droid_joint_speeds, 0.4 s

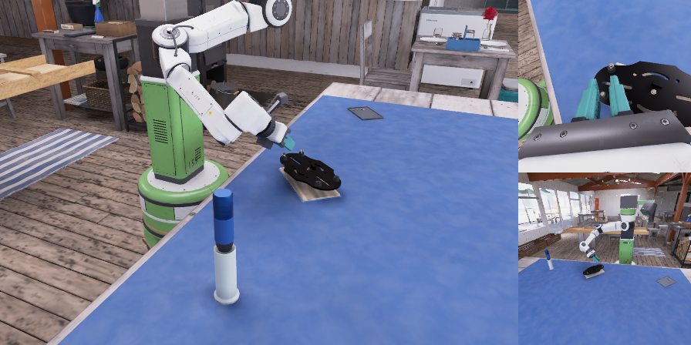R joints 122 80 -119 94 -52 77 -115, 506 -273 95, 21 74 -64, 96 -28 0, 19. Torso joints 393. Base. Camera 891 -1287 557, -37 81 -46, 91 42 0

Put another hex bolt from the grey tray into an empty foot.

[-0.07, 0.30, 0.22, 0.59, -0.06, -0.37, 0.70, 0.84, 0.000, 0.000, 0.000, 0.000]
